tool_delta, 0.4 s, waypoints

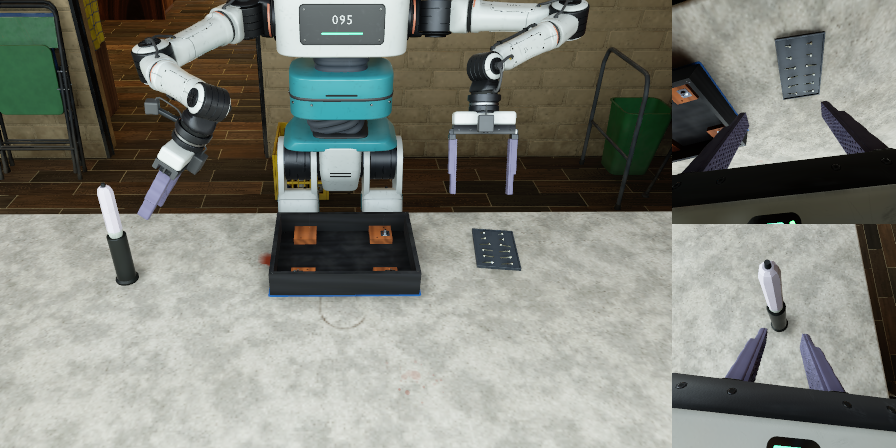R -368 604 971, -54 84 0, 16 11 98, 50. L 319 631 1085, 0 91 -42, 99 -5 -9, 110. Base. Camera 781, 0 56 83, 100 0 0

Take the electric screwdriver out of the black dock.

R517475522492515491500 L500500501500500500500 B500500500
